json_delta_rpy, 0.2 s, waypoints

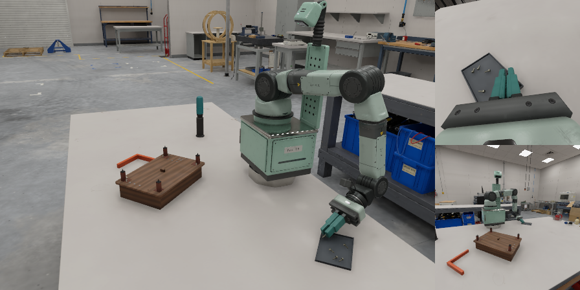R 48 427 27, 86 20 -47, 22 -97 0, 6. Camera 673 1123 659, -33 -87 -37, -94 35 1

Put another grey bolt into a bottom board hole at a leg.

{"arm": {"position": {"x": 12.9, "y": -13.8, "z": 20.1}, "rotation": {"roll": -0.2, "pitch": 0.1, "yaw": -0.9}, "grip": 0.00}}
